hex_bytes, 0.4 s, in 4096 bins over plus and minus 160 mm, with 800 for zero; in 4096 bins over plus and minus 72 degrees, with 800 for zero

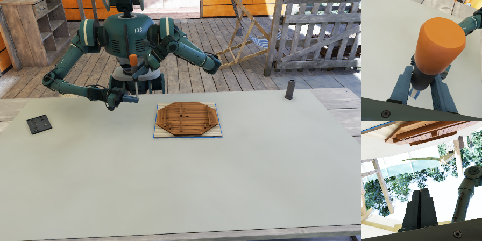R -227 657 1173, 99 11 -13, 13 0 99, 2. L -215 520 1172, -78 60 -17, -21 0 98, 29. Base. Camera 793, -1 55 83, 100 1 0

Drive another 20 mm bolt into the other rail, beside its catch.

82F7FF805800800800F95800800800800800800FFF800800800
